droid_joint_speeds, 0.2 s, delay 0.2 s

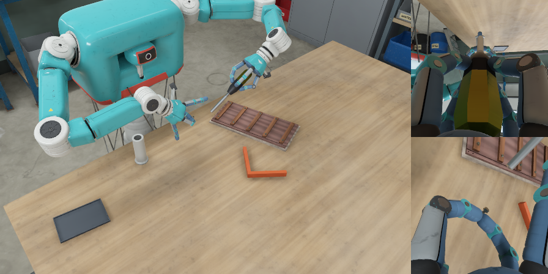R joints 63 43 -61 119 -110 50 -85, 398 11 100, 13 72 -68, 99 -17 0, 0, tips 0 -5 110, 89 0 115, 0 6 111, -89 0 115. L joints 63 74 -55 103 -43 65 65, 432 195 184, -14 -79 -60, 79 27 -55, 26, tips 0 21 120, 21 0 121, 0 -18 120, -19 0 120. Torso joints 351. Base. Camera 1157 -585 903, -55 48 -68, 66 75 0

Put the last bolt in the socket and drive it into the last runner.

[0.00, 0.00, 0.00, 0.00, 0.00, 0.00, 0.00, 1.00, 0.000, 0.000, 0.000, 0.000, 0.000, 0.000, 0.000, 0.000, 0.000, 0.000, 0.000, 0.000, 0.13, -0.14, -0.09, 0.11, -0.12, -0.18, 0.23, 0.91, 0.000, 0.000, 0.000, 0.000, 0.000, 0.000, 0.000, 0.000, 0.000, 0.000, 0.000, 0.000, 0.001, 0.000, 0.000, 0.00]
